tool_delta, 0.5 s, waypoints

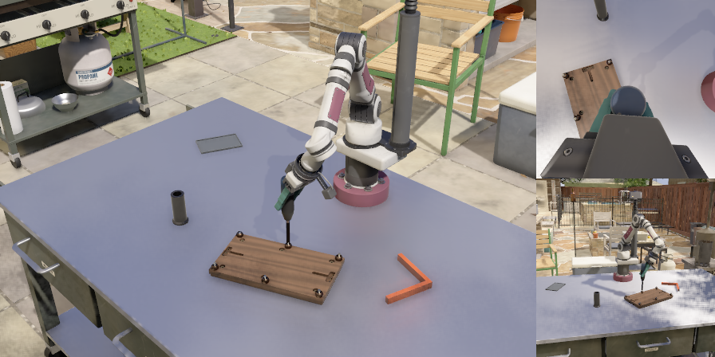R 14 947 1424, -34 86 37, 73 0 68, 34. Camera 1114, -2 52 85, 100 3 0

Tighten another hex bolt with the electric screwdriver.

R498499503500499500466
